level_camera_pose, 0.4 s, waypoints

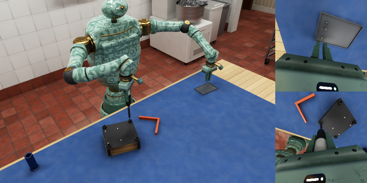R -89 756 992, 0 100 0, -31 0 -95, 30. L 485 960 1452, 0 100 0, -85 0 -53, 12. Base. Camera 1008, -3 59 81, 100 5 0
R478689498500600500469500405030 L621740613500600500415500447012 B500500500

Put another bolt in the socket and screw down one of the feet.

R478694498500600500469500405000
